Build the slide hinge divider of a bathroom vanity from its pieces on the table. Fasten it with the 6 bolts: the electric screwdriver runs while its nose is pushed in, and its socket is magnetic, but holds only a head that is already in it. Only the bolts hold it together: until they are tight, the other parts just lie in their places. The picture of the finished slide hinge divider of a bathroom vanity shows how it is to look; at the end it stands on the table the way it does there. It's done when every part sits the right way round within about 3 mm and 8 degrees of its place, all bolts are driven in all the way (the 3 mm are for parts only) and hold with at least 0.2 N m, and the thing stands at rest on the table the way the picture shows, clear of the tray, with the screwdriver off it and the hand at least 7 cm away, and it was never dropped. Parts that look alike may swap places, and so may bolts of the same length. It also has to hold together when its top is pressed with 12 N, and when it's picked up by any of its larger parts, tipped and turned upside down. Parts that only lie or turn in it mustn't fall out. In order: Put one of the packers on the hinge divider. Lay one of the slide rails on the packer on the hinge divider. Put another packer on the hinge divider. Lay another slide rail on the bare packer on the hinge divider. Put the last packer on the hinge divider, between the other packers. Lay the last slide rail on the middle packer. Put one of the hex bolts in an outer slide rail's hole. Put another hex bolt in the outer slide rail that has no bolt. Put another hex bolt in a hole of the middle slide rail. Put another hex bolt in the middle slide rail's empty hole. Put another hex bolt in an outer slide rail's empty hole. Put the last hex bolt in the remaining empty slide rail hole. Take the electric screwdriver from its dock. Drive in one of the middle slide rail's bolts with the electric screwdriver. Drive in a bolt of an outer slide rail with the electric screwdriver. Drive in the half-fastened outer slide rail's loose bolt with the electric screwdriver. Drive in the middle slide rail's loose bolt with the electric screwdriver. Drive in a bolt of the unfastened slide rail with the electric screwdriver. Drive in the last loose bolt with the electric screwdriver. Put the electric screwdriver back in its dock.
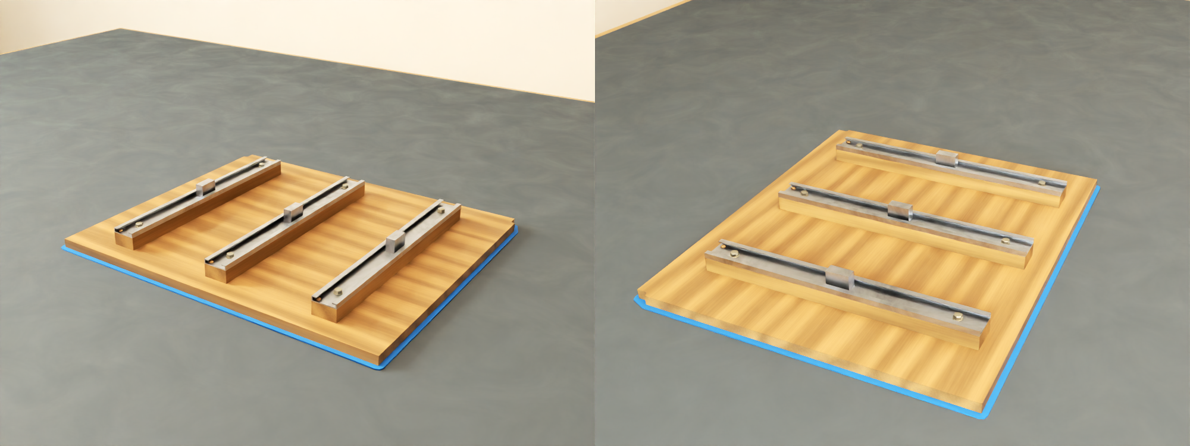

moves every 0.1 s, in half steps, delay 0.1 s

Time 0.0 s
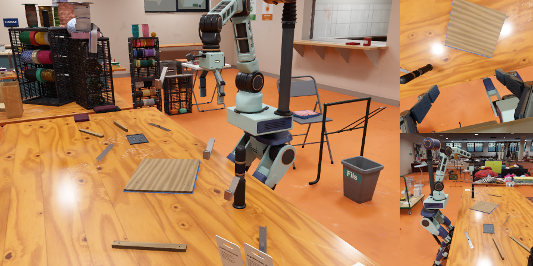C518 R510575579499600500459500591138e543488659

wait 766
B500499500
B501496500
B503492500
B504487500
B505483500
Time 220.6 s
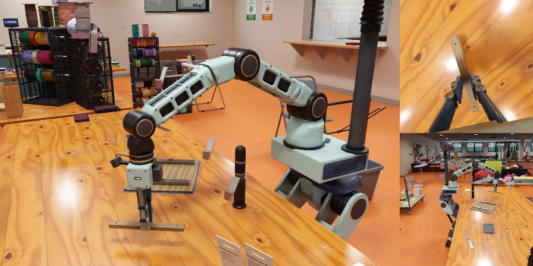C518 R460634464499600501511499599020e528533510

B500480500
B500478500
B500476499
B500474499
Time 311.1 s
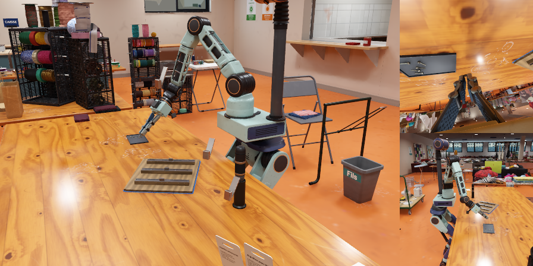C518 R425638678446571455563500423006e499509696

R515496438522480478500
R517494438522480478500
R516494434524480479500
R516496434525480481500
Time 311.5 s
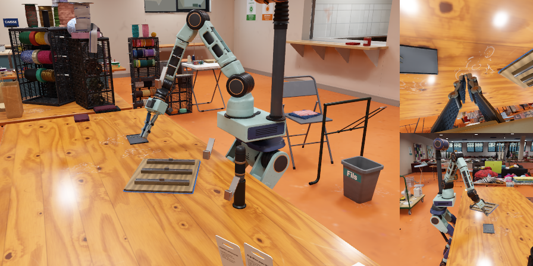C518 R429637664465585461574499433006e498502679

R516496434525480481500
R517494436525480481500
R519496437525480481500
R517496438527480484500
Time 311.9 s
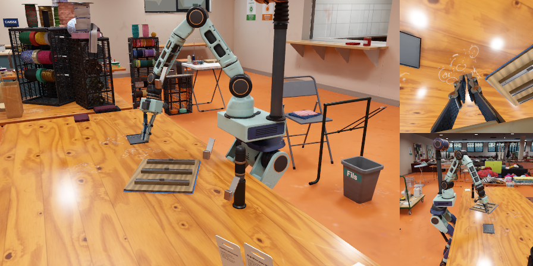C518 R432635650483595474584500445006e497499660

R517494438528480486500
R515494438528480486500
R515496438528482488500
R515498438530482489500
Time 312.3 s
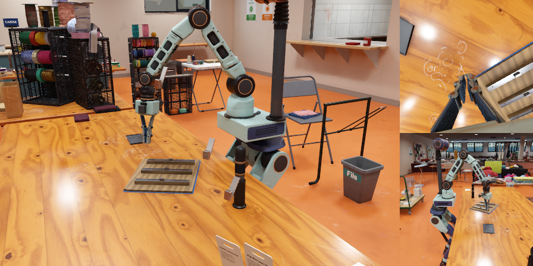C518 R436634636496600492591500459006e499500642

R517498436529480491500
R515498438529480491500
R513496437529480493500
R513496439528480494500
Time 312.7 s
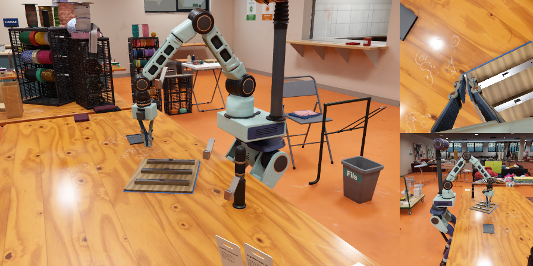C518 R439633623504599514596500472006e501504625

R511498445526484496500
R509504453524486495500
R509512463519488496500
R509518473513492499500
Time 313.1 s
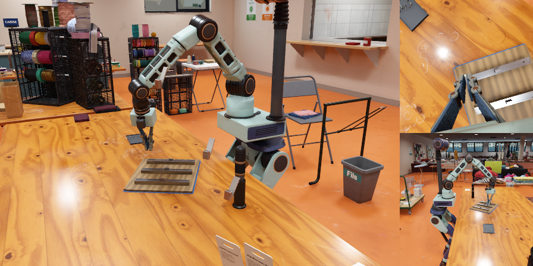C518 R441633611504594534599501485006e503511610

R504522483506494499500
R502524492
R499524498
R500520500500500500500e490510500
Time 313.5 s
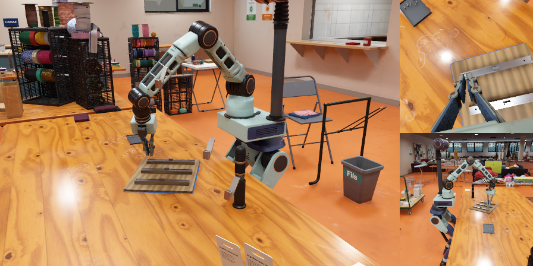C518 R442637606503591541599501490006e503516604

R500512500
R502506500
hold
hold
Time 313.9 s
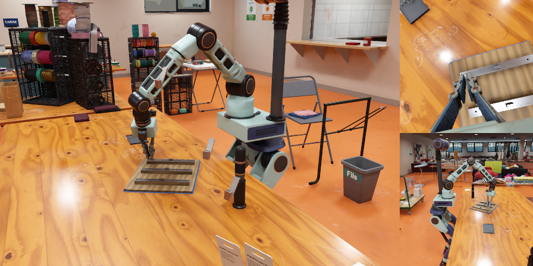C518 R442640607503591541599501490006e501518604

hold
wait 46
R500504500
R500506502
R500508502
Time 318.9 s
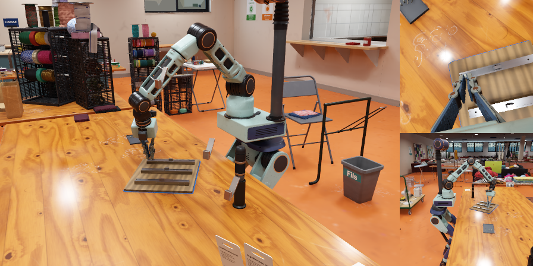C518 R442641607503591541599501490006e501518604

R500510502
R500510500
R500510500
R500508500
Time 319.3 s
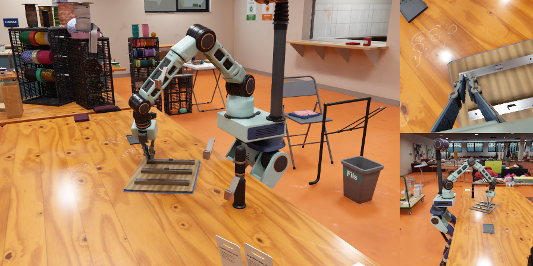C518 R442643607504591541599501490006e500519604

hold
hold
hold
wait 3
R500500500500500500509
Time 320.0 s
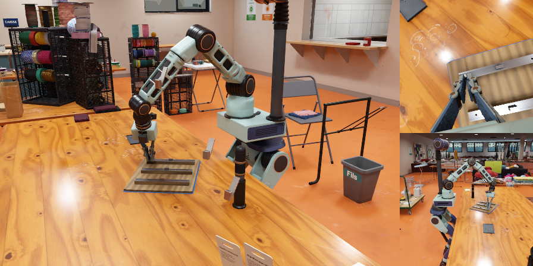C518 R442644607503591541599501490006e500519603

hold
hold
hold
hold
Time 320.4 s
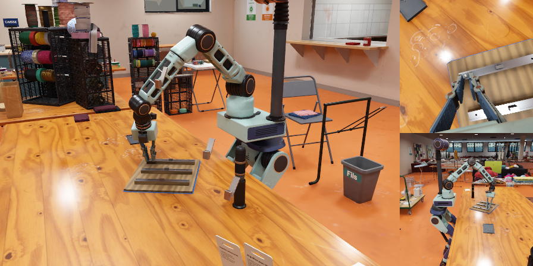C518 R442644607503591541599501490015e500519603

hold
hold
hold
hold
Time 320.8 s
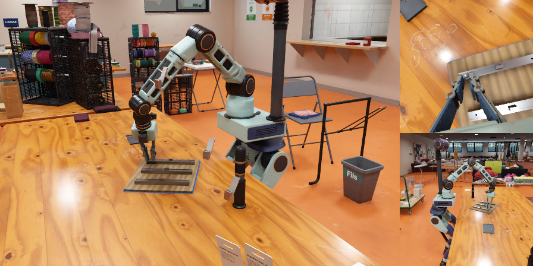C518 R442644607503591541599501490015e500519603

hold
hold
hold
hold
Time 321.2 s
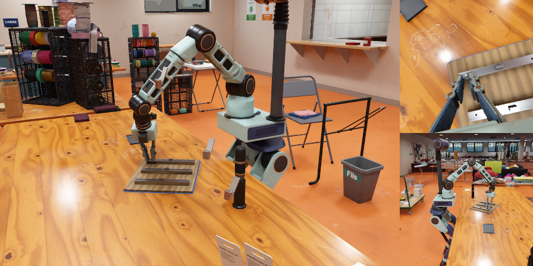C518 R442644607503591541599501490015e500519603

hold
hold
hold
hold
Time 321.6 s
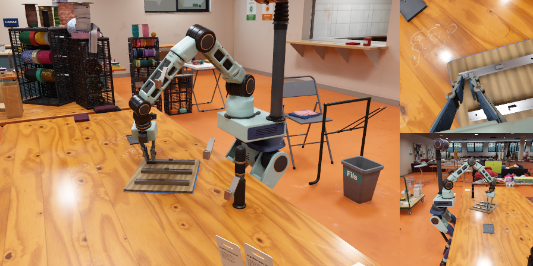C518 R442644607503591541599501490015e500519603

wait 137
R500496500500500500505
R500490500
R500482502
R501472502500498500500
R501464504498494500500
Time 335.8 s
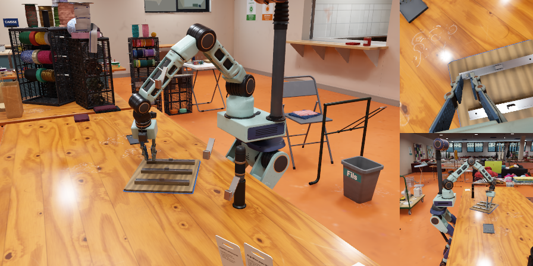C518 R442642607503591541599501490020e501518604

R498464508496490499500
R496470516496486499500
R493480519494480501500
R492488523490474500500
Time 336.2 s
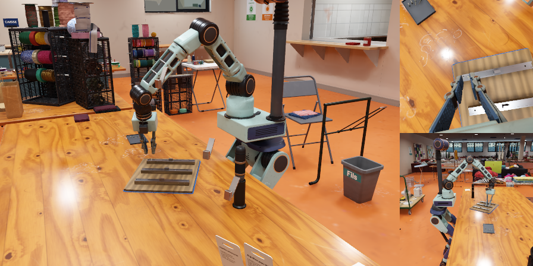C518 R442634609501592538600500497020e504512608

R491494527488468499500
R493500529488466497500
R495502530488464497500
R492504531488464497500
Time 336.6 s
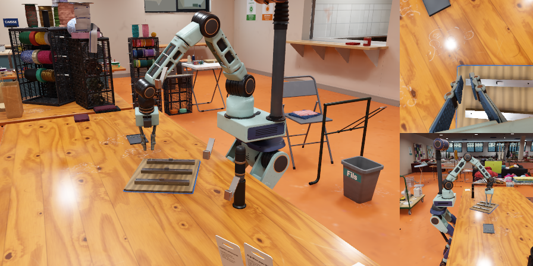C518 R440633614493595530598500520020e505506617

R492502531487466495500
R492500531487466493500
R492500531489466493500
R491502531489464493500
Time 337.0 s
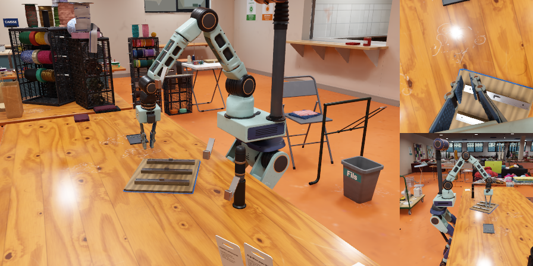C518 R439633621490598519589500545020e504501627

R491504531489464493500
R492502533490466491500
R492502533490466491500
R491504531490464489500
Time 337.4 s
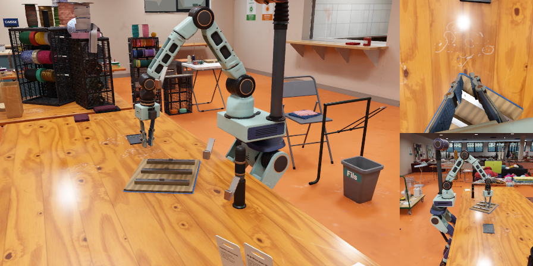C518 R437634628492599509574500567020e500500638

R491504531492464490500
R492504531492466490500
R492502531493466488500
R492500533495464488500
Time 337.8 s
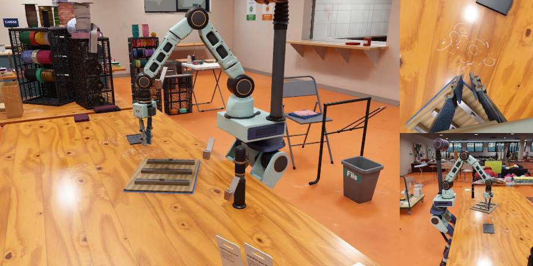C518 R435635635498600501554500584020e496501648

R492502533495464488500
R494502534495464488500
R494502534497464487500
R492502531499466487500
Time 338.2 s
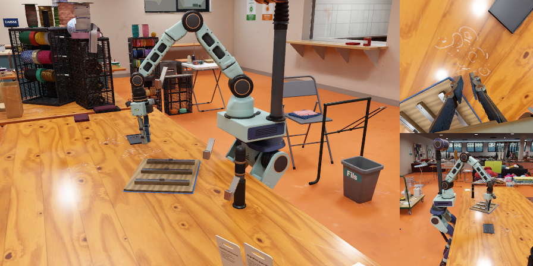C518 R434635642508600497529501596020e490504655

R492502531499466487500e471522526
R492502531499466487500
R492502531499464487500
R493502529501464486500
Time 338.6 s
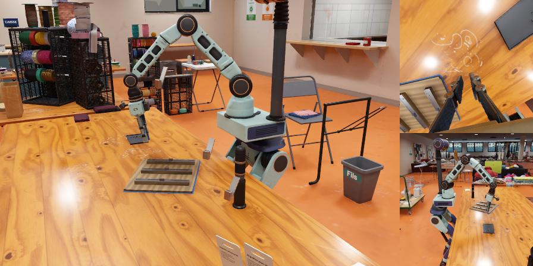C518 R432635649518598499503500600020e485509660

R492502531503466486500
R492502533503466488500
R492502533503464488500
R492502533505464489500
